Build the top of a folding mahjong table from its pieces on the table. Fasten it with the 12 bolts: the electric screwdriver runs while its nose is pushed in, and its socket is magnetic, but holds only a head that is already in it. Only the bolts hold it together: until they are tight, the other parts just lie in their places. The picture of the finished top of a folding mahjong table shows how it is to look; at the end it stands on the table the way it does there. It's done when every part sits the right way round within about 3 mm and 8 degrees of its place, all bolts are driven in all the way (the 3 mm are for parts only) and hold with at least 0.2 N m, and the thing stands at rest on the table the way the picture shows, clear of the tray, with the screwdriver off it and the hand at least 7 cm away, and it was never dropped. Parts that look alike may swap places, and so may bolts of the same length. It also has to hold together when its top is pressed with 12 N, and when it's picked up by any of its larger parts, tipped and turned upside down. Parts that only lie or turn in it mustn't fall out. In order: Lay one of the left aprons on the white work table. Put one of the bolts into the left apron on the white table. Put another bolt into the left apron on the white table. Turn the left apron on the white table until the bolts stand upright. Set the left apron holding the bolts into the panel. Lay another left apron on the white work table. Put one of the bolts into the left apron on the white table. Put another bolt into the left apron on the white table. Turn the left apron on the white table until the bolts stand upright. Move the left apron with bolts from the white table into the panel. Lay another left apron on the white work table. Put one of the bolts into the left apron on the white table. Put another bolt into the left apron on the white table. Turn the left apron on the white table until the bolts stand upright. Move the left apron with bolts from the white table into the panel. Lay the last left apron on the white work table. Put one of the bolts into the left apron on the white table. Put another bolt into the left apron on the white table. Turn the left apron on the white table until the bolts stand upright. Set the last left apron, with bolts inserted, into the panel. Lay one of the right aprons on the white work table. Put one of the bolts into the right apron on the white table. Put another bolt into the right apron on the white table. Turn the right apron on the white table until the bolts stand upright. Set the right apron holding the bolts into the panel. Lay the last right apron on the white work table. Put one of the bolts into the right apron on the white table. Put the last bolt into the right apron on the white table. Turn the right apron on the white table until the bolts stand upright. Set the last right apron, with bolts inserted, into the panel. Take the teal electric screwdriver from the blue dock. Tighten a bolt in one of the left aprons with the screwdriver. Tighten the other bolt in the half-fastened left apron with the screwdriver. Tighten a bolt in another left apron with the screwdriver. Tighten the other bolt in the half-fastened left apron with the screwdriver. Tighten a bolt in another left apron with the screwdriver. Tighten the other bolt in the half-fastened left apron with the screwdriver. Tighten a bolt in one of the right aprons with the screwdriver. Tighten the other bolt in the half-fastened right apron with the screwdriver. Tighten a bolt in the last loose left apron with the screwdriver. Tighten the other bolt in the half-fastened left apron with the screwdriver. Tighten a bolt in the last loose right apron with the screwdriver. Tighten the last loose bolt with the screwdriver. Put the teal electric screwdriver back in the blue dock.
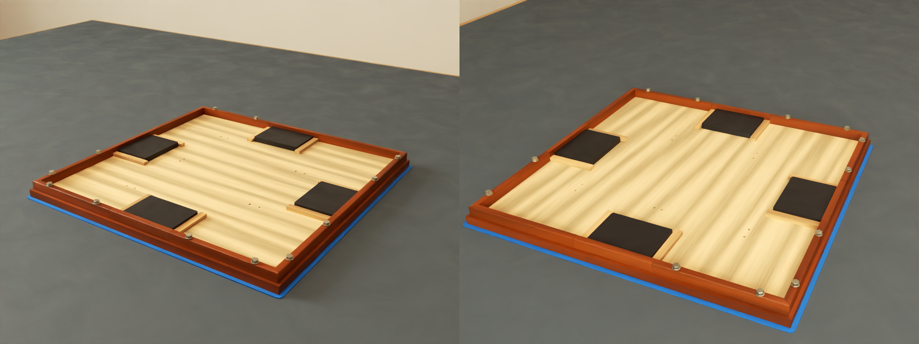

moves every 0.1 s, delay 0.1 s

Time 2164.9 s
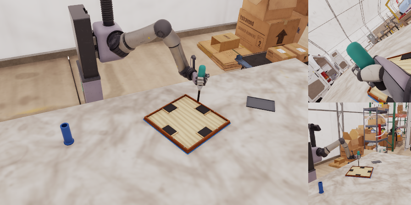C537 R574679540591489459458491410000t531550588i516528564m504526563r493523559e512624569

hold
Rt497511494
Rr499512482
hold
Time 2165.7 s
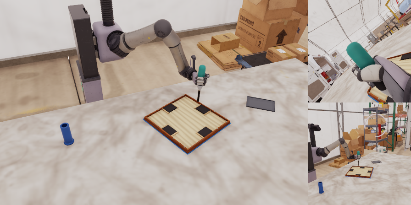C537 R574679540591489459458491410000t531550588i516528564m504526563r493523559e512624569

R499503500
R499499500
R499497501
R498496501
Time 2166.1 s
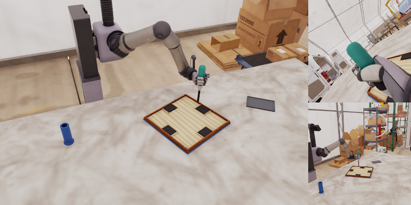C537 R574679540591489459458491410000t531550588i516528564m504526563r493523559e511624566

R498495501
R498493501r500512483
R499492501m501514484
hold
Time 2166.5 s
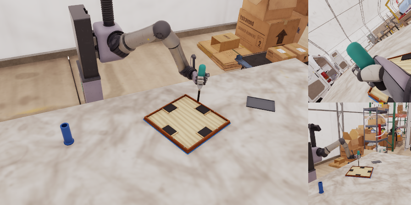C537 R574677540590488459458491410000t530550588i516528564m504526563r493523559e510623566

Ri501508477
hold
hold
Rr499512483
hold
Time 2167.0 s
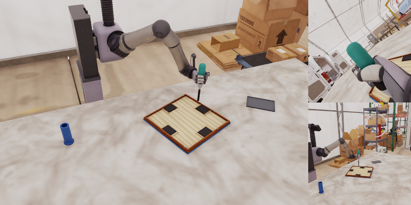C537 R574676540590488459458491410000t531549589i516528564m505526563r493523559e510623566

Rm500514484
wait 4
Rm499514484
Rr498512483
hold
hold
hold
Rr499512483
hold
Rm501514484
Ri500508477
hold
hold
Rt499511494
Rr500512483
hold
hold
R497498501500501500500
R493498501500503500500
R486497500501507501500t498512493e500498502
R477496500501513501500r499512483e501495508
R470495500500517500500e502493515
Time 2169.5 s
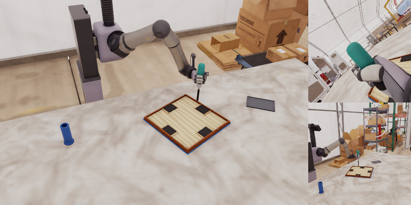C537 R572676540589488456455491411000t531549589i516528564m505526563r493523559e510622566

R466495500500520500500m500514484e504493522
R464495499500522500500e504492525
R464494498500523500500e503492527
R463495498500523500500e503493527
